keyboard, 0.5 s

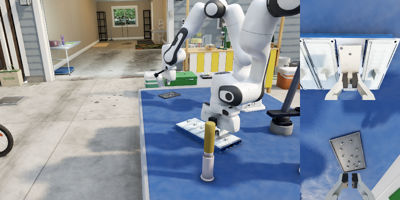R 119 457 1718, 0 100 0, -31 0 95, 7. L 303 514 1004, 0 100 0, 55 0 -83, 7. Camera 1322, -1 33 95, 100 3 0

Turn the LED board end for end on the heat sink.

L> a1 f5 s1 k1 j2 x1
